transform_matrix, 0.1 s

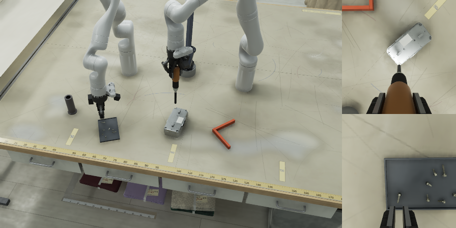R 479 -340 72, 2 -6 -100, 92 40 0, 10. L 342 3 277, 1 0 -100, 67 -74 0, 36. Camera 1592 259 1328, -68 -15 -72, -21 98 -1
right matrix: -0.398 0.917 0.022 0.479 0.915 0.399 -0.058 -0.340 -0.062 -0.003 -0.998 0.072; gripper: 0.010
left matrix: 0.740 0.672 0.005 0.342 0.672 -0.740 0.000 0.003 0.004 0.004 -1.000 0.277; gripper: 0.036

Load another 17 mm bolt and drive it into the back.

right matrix: -0.394 0.919 0.027 0.477 0.917 0.395 -0.060 -0.339 -0.066 0.001 -0.998 0.066
left matrix: 0.740 0.672 0.005 0.342 0.672 -0.740 0.000 0.003 0.004 0.004 -1.000 0.278; gripper: 0.000
